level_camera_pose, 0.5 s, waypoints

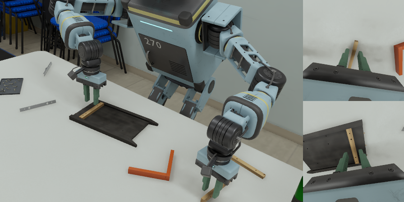R -187 636 1079, 0 100 0, -88 0 48, 32. L 227 669 666, 0 100 0, -69 0 72, 27. Base. Camera 1461, 4 50 87, 100 -8 0
R453659520500600500412500548032 L557667416500600500431500572027 B500500500

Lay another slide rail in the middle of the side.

R453659520501600500412501548032 L557672416500600500431500572027
